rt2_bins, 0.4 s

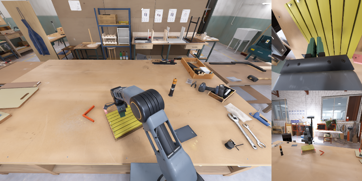R 466 271 897, -23 -13 -96, 89 37 -26, 6. Base. Camera 25 168 1507, 76 1 -65, 1 -100 0

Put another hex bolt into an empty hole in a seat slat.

0 138 196 123 94 77 160 255 128 128 128
